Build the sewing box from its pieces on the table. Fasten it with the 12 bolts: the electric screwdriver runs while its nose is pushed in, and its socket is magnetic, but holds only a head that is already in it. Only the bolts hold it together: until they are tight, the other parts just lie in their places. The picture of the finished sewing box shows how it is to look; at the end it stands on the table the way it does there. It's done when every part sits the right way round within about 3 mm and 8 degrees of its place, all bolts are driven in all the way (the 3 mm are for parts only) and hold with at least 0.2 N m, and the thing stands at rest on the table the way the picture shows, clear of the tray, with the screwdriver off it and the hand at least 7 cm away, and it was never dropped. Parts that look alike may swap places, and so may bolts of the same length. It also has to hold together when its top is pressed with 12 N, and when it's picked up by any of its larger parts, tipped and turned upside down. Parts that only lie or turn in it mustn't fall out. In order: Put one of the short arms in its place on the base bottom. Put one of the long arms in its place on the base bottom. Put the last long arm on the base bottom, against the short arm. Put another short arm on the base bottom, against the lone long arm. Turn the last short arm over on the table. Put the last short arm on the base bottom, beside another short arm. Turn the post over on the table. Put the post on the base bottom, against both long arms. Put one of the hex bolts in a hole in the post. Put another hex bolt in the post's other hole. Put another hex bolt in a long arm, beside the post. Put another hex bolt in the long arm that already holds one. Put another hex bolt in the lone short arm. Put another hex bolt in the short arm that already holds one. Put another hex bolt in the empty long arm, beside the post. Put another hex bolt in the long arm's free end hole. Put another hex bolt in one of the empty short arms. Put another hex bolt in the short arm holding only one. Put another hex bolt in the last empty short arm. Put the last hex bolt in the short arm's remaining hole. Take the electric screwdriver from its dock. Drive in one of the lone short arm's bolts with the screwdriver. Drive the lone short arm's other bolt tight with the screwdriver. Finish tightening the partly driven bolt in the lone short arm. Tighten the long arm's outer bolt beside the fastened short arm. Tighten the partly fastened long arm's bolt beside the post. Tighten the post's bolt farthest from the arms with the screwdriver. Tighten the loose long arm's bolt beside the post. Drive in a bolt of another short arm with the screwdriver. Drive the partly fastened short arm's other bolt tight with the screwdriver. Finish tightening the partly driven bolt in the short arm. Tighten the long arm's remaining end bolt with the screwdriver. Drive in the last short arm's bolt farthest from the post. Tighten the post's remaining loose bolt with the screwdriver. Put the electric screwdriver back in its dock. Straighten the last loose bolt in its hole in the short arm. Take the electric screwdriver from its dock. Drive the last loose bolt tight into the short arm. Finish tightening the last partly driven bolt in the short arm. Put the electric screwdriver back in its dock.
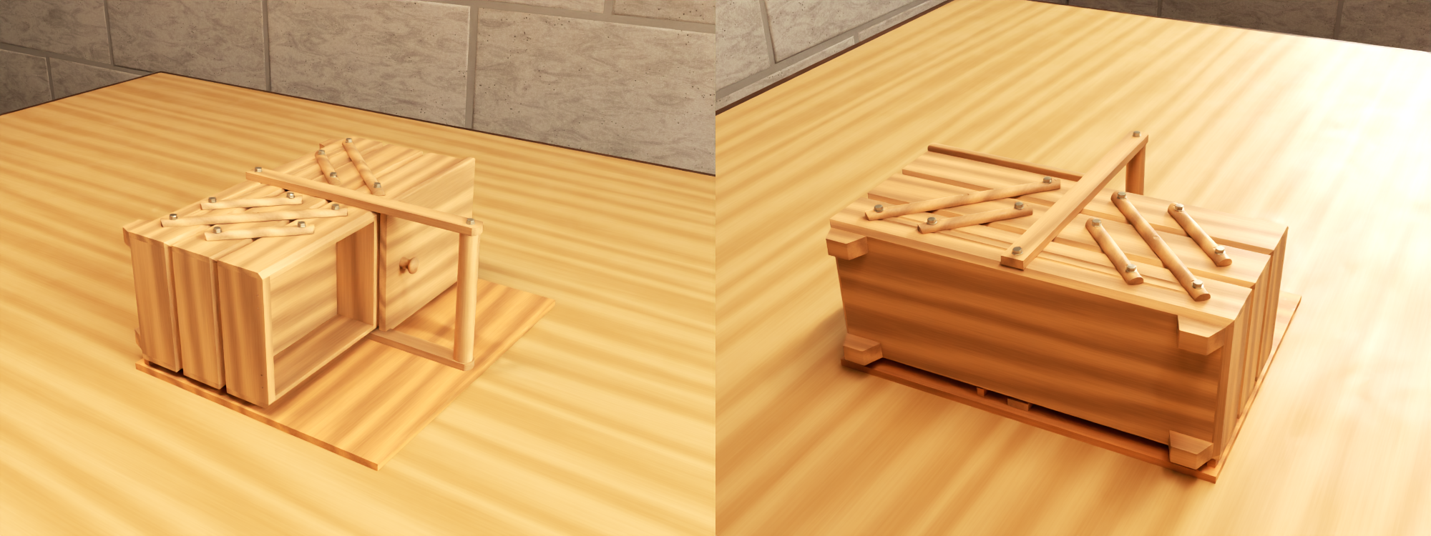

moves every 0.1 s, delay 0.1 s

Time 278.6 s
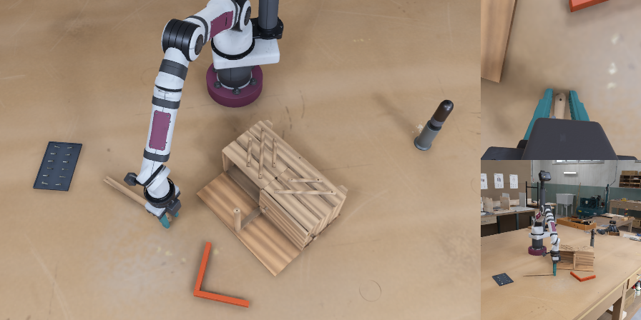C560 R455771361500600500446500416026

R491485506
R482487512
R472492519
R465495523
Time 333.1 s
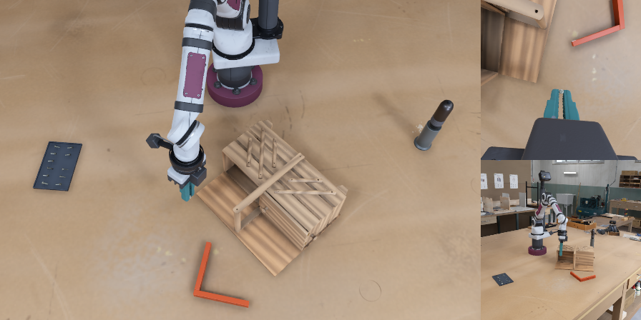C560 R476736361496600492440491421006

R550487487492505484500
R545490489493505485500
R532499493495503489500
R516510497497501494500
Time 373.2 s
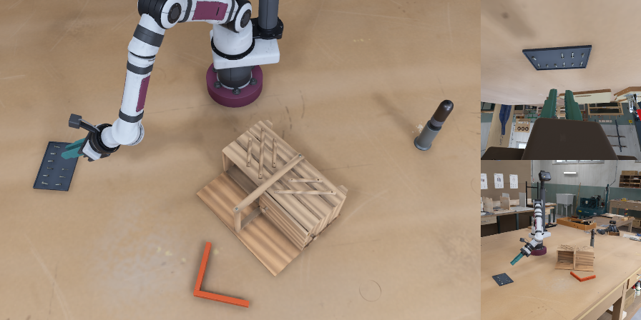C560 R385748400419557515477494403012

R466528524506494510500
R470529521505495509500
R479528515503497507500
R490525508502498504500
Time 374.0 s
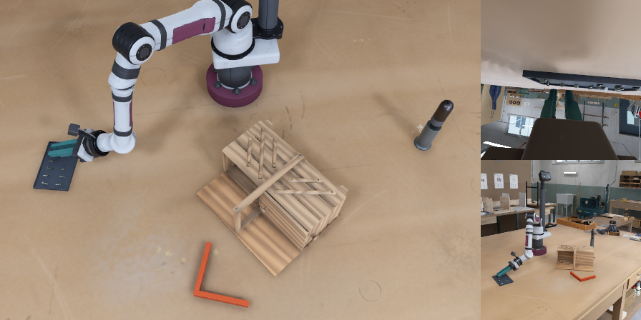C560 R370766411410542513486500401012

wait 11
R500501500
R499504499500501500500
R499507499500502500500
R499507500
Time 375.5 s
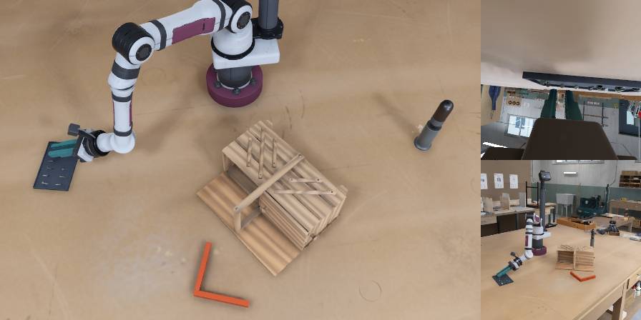C560 R369767411410542514485500401012

R500505500
R500502500
hold
hold
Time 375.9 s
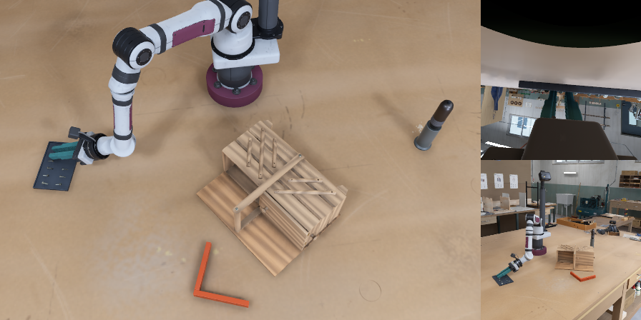C560 R369769411410542514484500401012

R500501500500500500496
hold
R500501500500500499496
R500501500500500499497
hold
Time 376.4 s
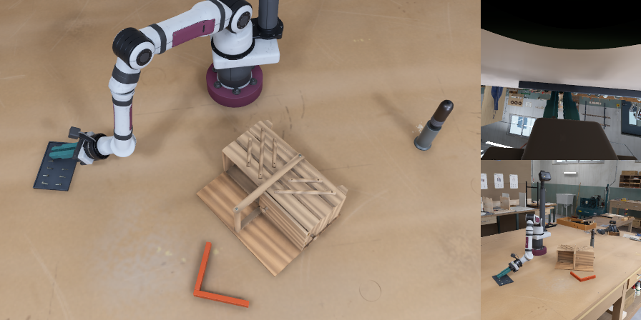C560 R369769411411542514484500401007

hold
hold
hold
hold
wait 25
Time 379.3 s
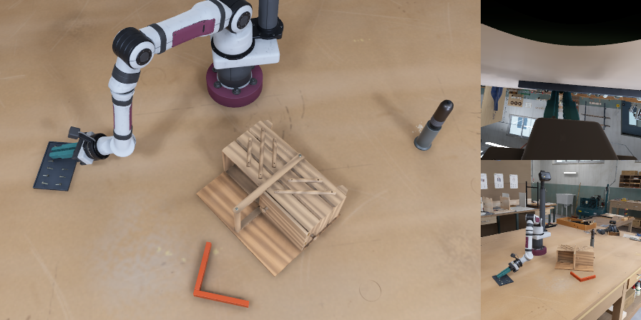C560 R369769410410542514484500401006

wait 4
R500498501
R500492500
R502484498499500499500
R508477494498501497500
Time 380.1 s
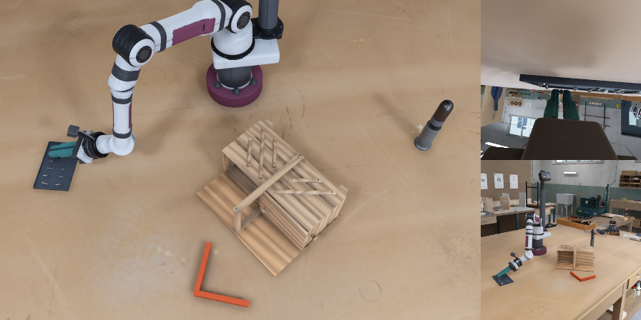C560 R370765410411543514485500401006

R516471488497503495500
R526468482495505492500
R532467478494506489500
R533467477494506488500
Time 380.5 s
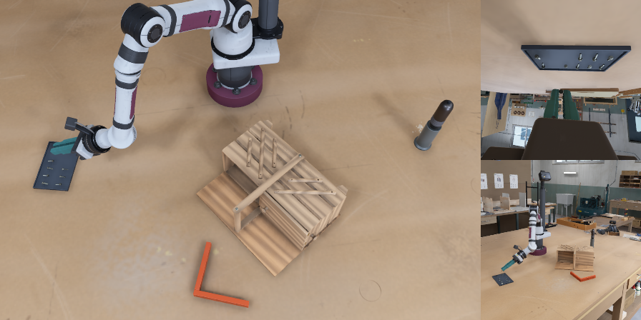C560 R380752403417554516478495402006

R534467477493506488500
R535468477493506489500
R536469477493506488500
R539473477493507487500
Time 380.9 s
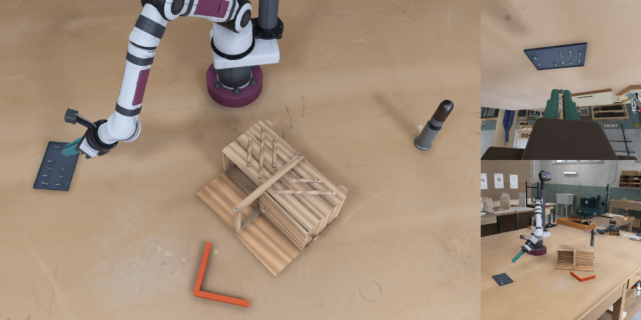C560 R395738394429569516469489406006

R543477477493507487500
R547482478493506487500
R550487479492506487500
R552493481493506488500
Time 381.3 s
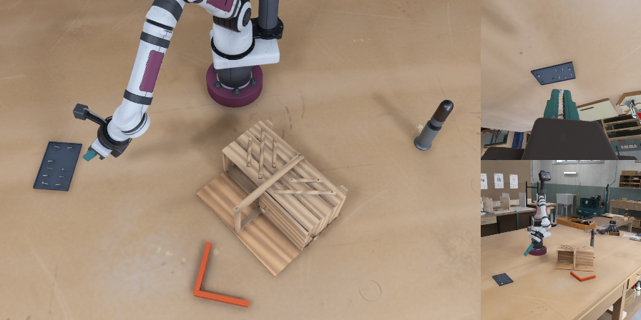C560 R413730385442580514460486410006

R554497482493506488500
R555500484493507487500
R555501485493506487500
R556502485493506487500
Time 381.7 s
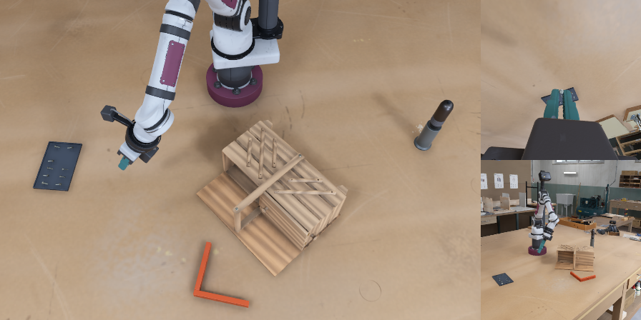C560 R439729377459591509448485416006

R556502484493506487500
R555502485493506487500
R555501486493506487500
R556501487493506487500
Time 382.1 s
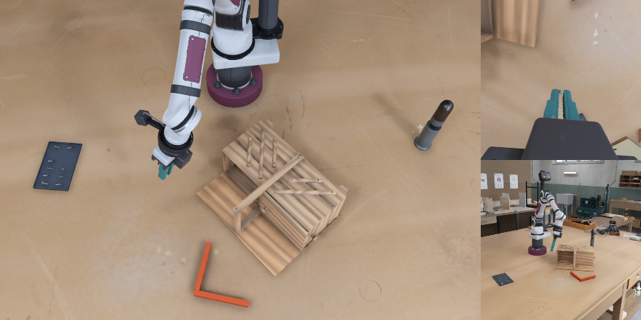C560 R463729371476597502438486422006

R557501488493506487500
R558501490493506487500
R557501493492506486500
R557500495492506486500
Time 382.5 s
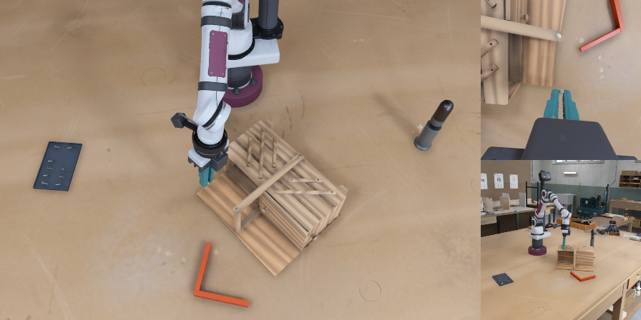C560 R487730367493599492430490430006

R558500497493505487500
R559500500493505487500
R556501502493506487500
R549503502494505488500
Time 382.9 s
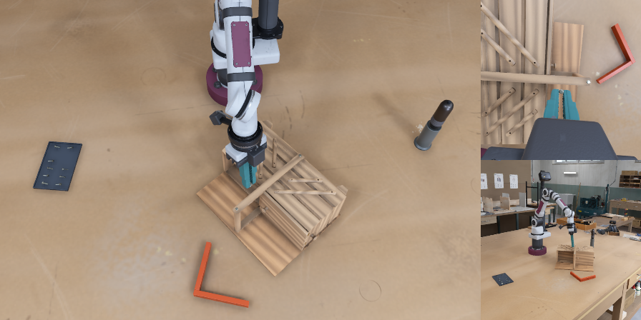C560 R512730366509598481423495437006

R538508502496503491500
R521514501498502494500
R509514501
hold
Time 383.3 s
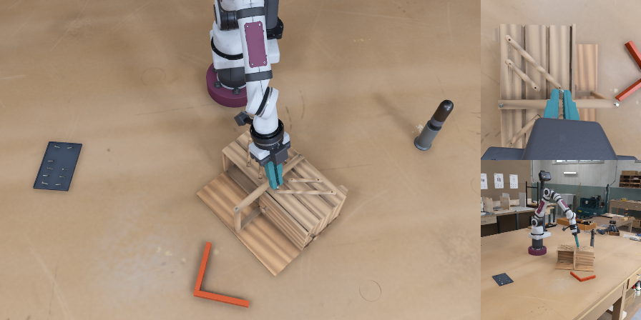C560 R522735367516596477420499440006

R501502500
hold
R500500500
hold
hold
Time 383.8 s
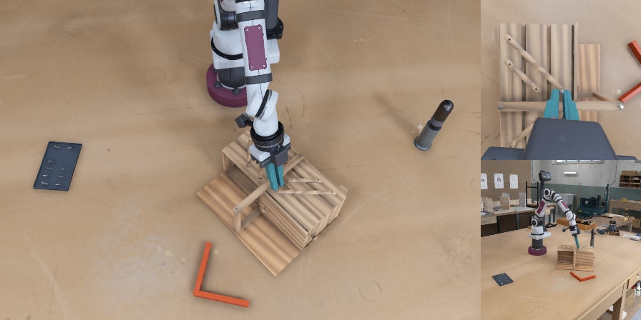C560 R523735367517596477420500440006

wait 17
R500501500
R500503499
R500504499
hold
hold
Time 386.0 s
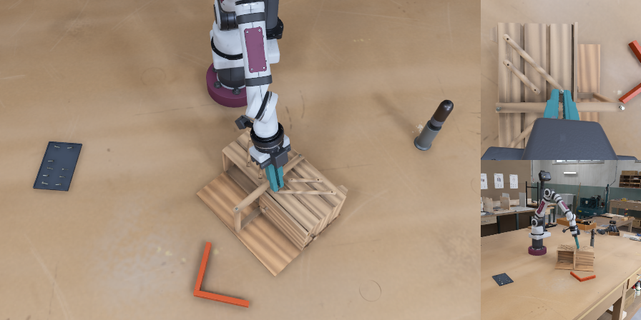C560 R523736367517596477420500440006

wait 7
R500501500
R500502500
R500502500
R500502500
R500502500
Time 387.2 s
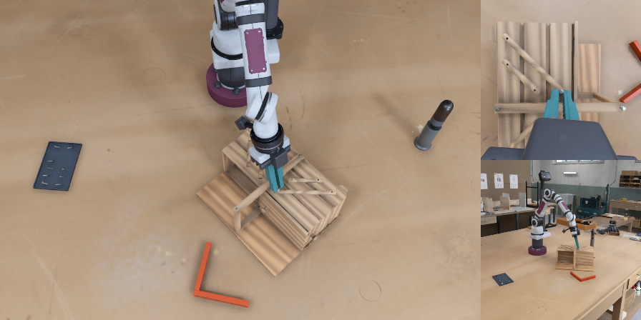C560 R523737367517596477420500440006

R500502500
R500502500
R500502500
R500502500
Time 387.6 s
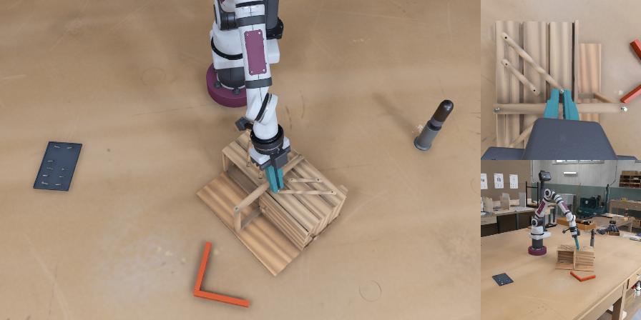C560 R523738367517596477420500440006

R500502501
R500503501
R500502500
R500503500
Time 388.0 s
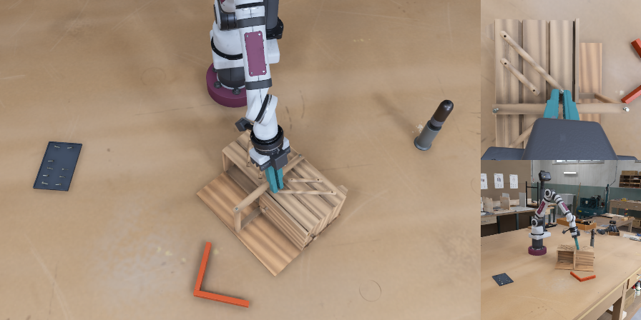C560 R523739367517596477420500440006

hold
R500502500500500500500
R500501500
hold
R500502500
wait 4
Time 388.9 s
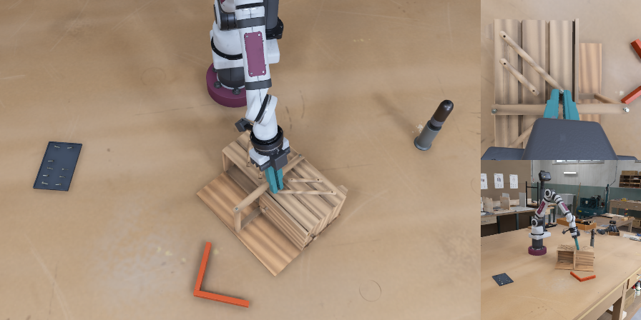C560 R523739367517596477420499440006

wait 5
R500502500500500500506
R500501500
R500500500
hold
hold
hold
hold
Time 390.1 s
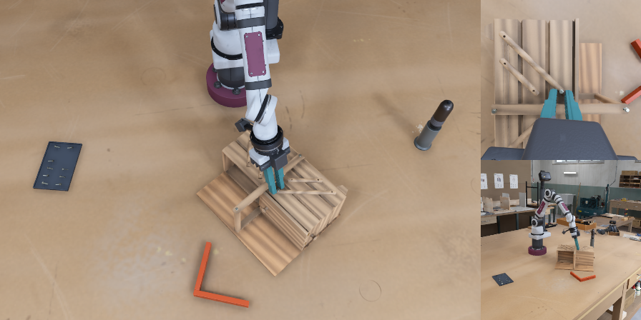C560 R523739367517596477420499440012

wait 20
R500499500
R500495500
R499490500
R491487499501499502500
R479486498503498505500
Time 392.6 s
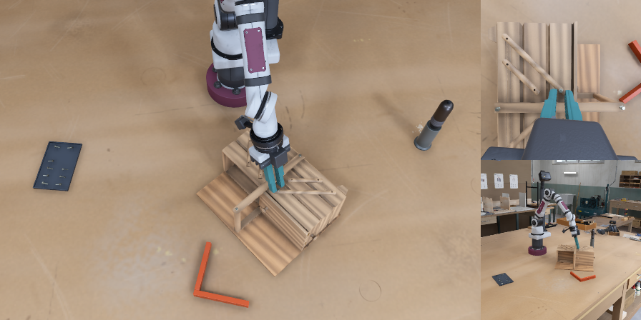C560 R521735367516596477421499439012

R465490497505497508500
R454497496507495510500
R447501496507494511500
R445502497507495512500
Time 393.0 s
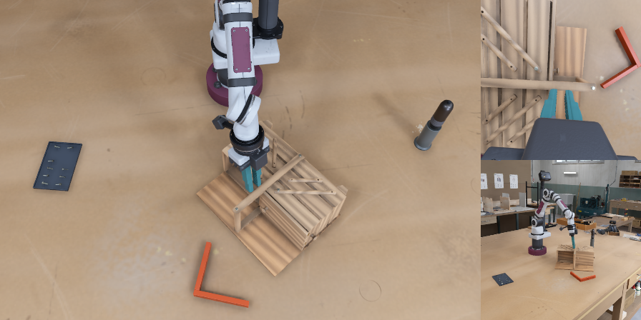C560 R506733365507599485425495434012

R444501498507495513500
R443500500507495513500
R444500503507495513500
R445500504507494513500
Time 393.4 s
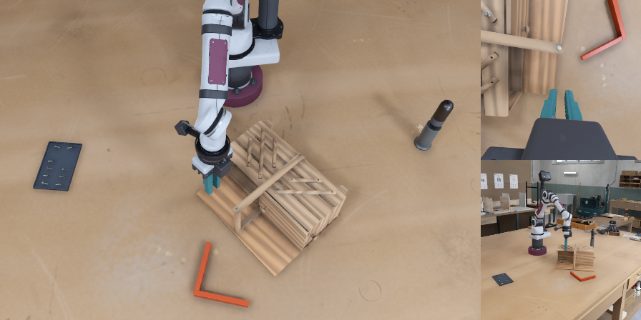C560 R482733365491599495431490428012

R445500506508494513500
R444499507507494513500
R444499508507494514500
R445499509507495514500
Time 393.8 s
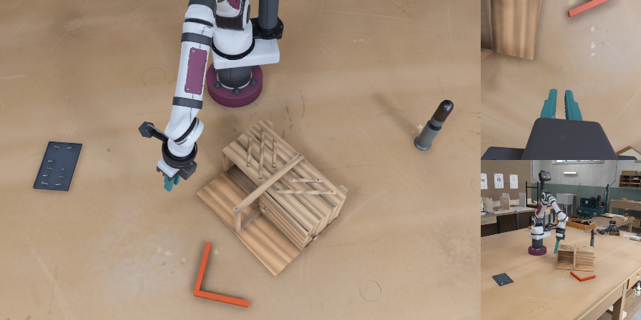C560 R458732367474597504440487421012

R445499509507495513500
R445500509508494512500
R445500509507494513500
R446500510507494513500
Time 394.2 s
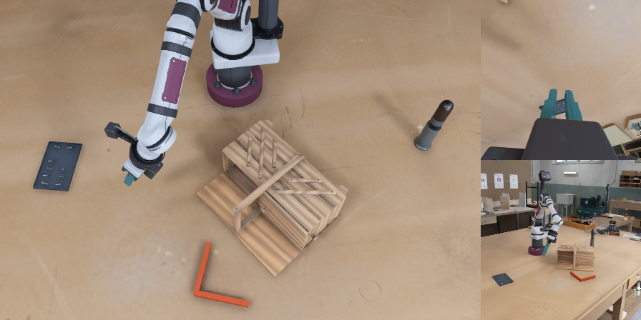C560 R431732372455589512450487414012

R447502511507494513500
R448506512508494513500
R449511513508494513500
R450515514507493514500
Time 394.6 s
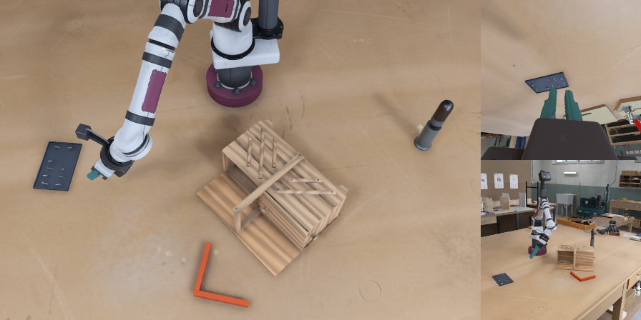C560 R408735377439578517460489409012

R453519516507493514500
R456523517507494513500
R459527517507494512500
R461530517507493512500
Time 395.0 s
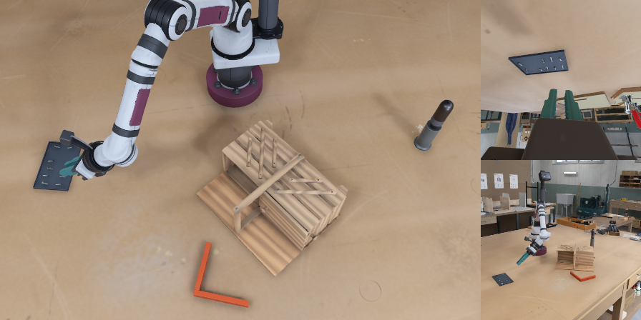C560 R391743383426565519469492405012

R463530517507493512500
R463530517507494512500
R467530515506495511500
R473529512505495509500
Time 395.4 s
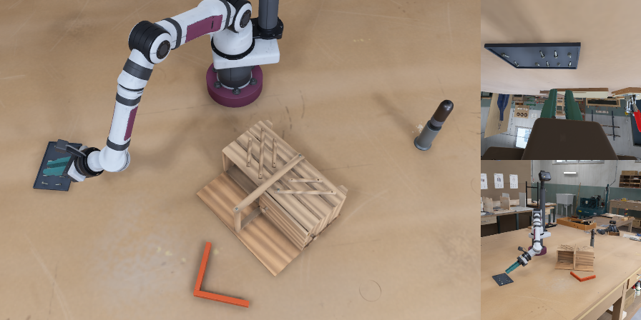C560 R372757391414548518478498402012

R483527508503496506500
R493524504
R499516501
hold
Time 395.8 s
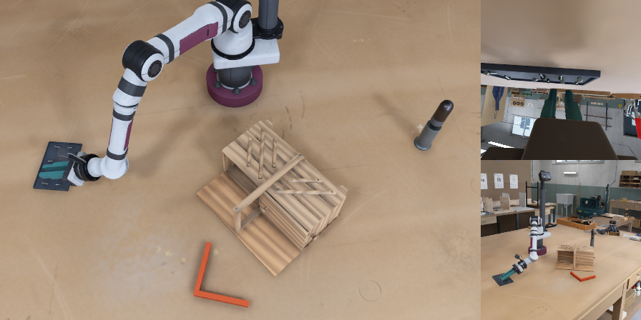C560 R368766394411543517482500402012

hold
hold
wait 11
R499502500501500500500
R499505500
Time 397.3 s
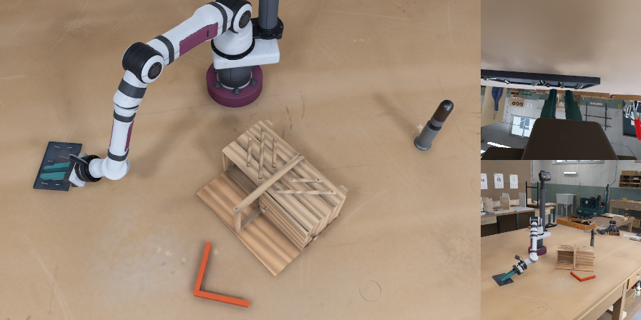C560 R368766394411543516482500402012

R499505499
R500504499500499501500
R500503500
hold
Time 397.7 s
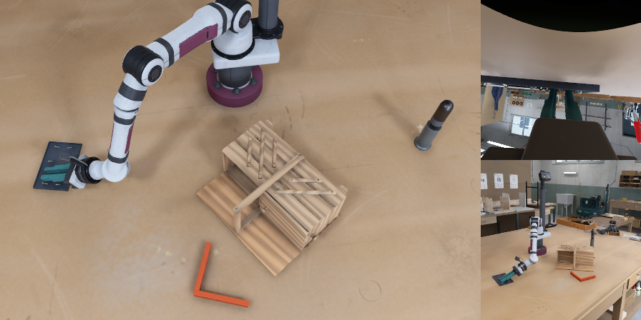C560 R368768393411542516482500402012

hold
R500501500500500499495
hold
hold
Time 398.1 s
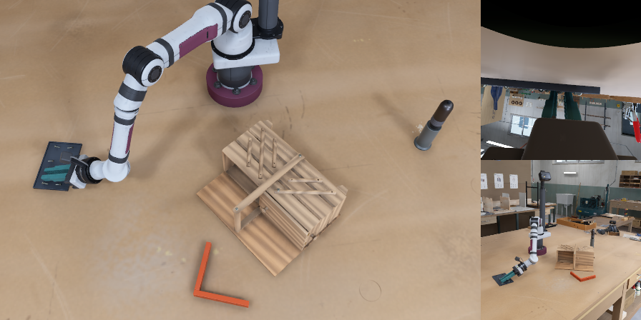C560 R368769393411542516483500402007

R500501500500500500497
hold
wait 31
R500500500
R501496500
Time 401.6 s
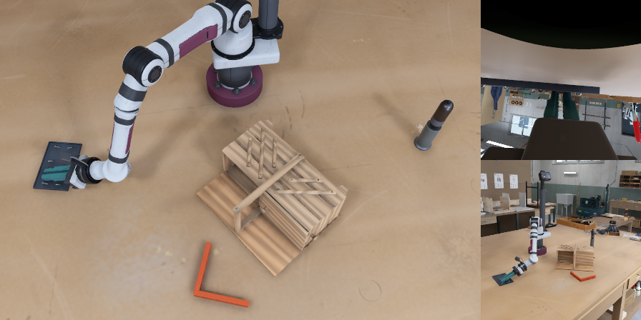C560 R368769393411542516483500402006

R501489500
R505481497499501499500
R512475493497503497500
R522471486495505495500
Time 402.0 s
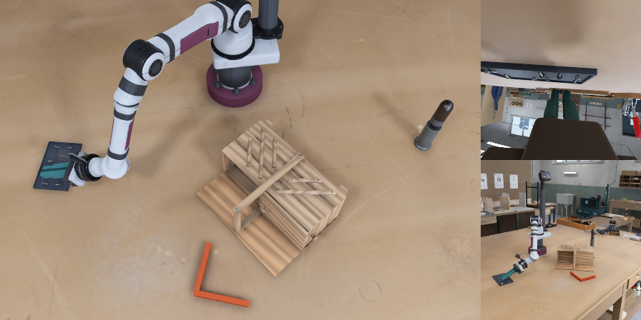C560 R370761392412544516481499402006

R531471480493507494500
R536471477492508493500
R537470476492509492500
R537470475492509491500
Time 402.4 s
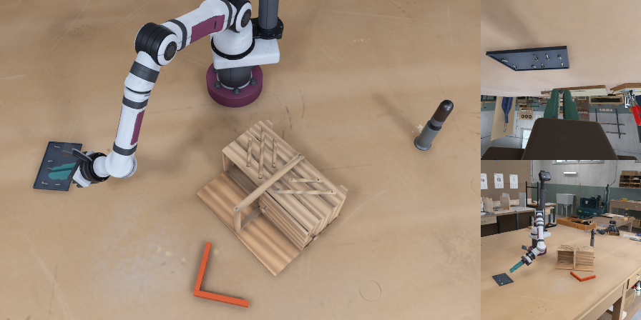C560 R385748383419555520470490405006

R538471475492508491500
R539472476492508492500
R541473476492509492500
R543476477491509491500
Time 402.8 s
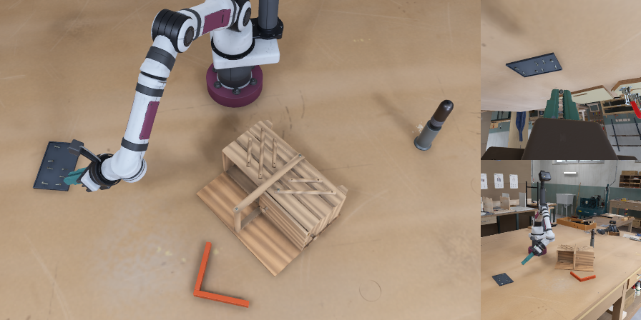C560 R402736372429567522457483411006

R546480479491508491500
R549486481491508491500
R551490482491509491500
R553494485492509491500
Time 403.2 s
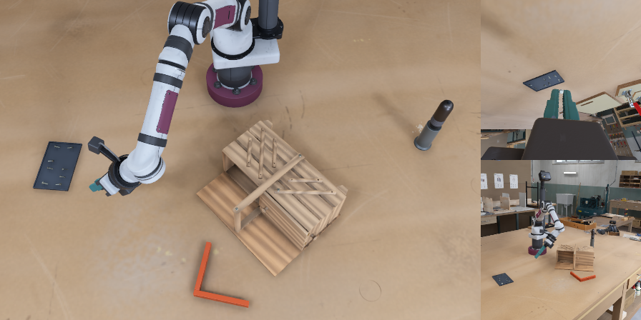C560 R420730365439576520446478418006

R555497488492509491500
R555500490491508491500
R556501491491508491500
R556502491492508491500
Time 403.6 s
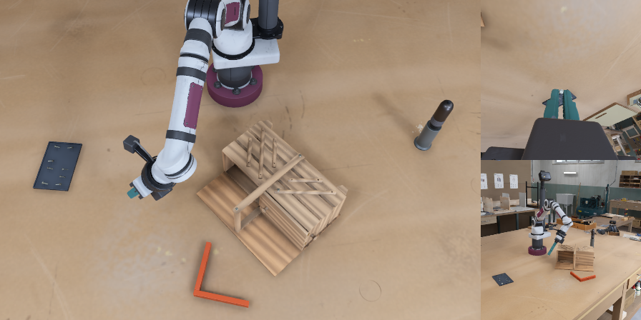C560 R447729360452586516433475430006

R555502491492508491500
R556502492492508491500
R557502493492508491500
R557501493491508491500
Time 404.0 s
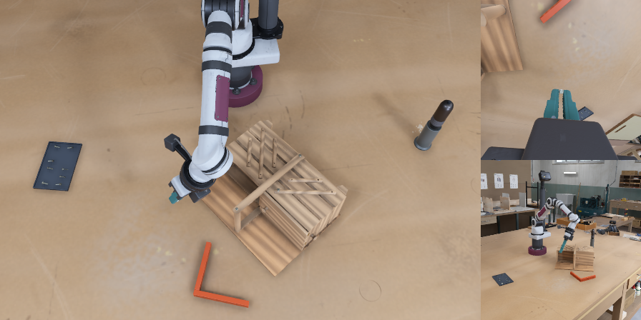C560 R470729356464593510423476441006

R557501493491508491500
R557501495492508490500
R557501496492508490500
R556500498491508491500
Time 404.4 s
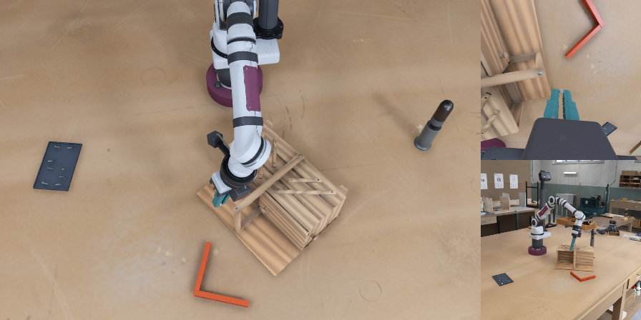C560 R492730354475597502415479452006

R557500501491509491500
R557500504492509490500
R556501507492508490500
R555501511491508490500
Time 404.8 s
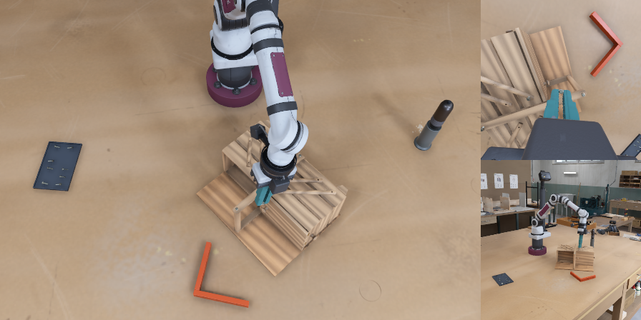C560 R519730356487599491407485468006

R555500513491508490500
R555500515492508490500
R553500516492507491500
R549501516493507492500
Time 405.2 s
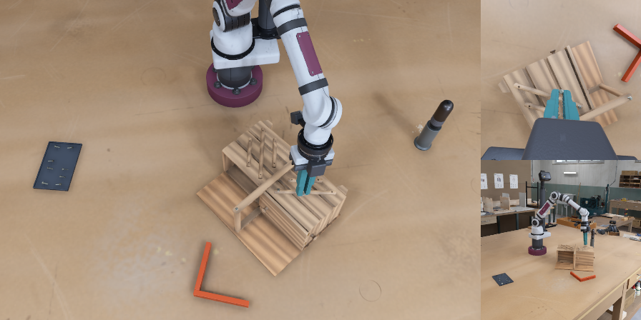C560 R539730361496598480403492479006

R543504514494506492500
R530510510496504494500
R515515505498502496500
R506512502
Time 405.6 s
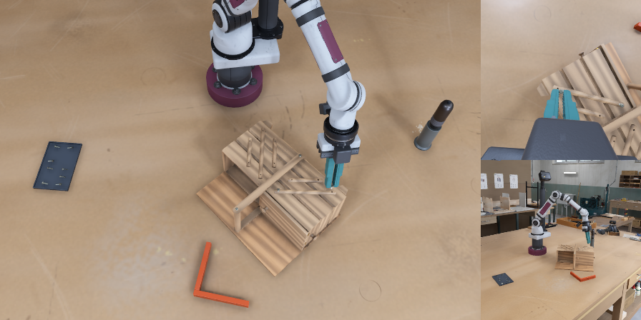C560 R554734366503596472401499487006

hold
hold
hold
hold
